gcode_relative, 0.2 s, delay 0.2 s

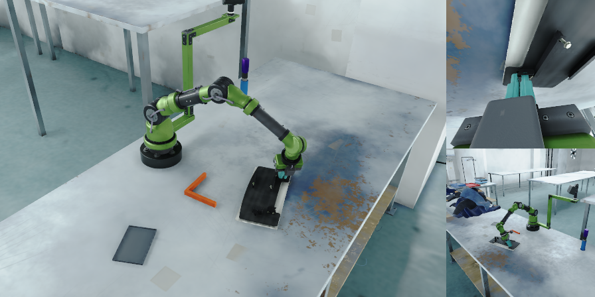R 478 155 37, -29 31 -91, -73 -68 0, 6. Camera 996 -1009 1005, -47 68 -56, 81 58 3

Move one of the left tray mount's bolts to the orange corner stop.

G91 G1 X0.7 Y-1.1 Z1.0 A0.0 B0.0 C0.0 S5.5
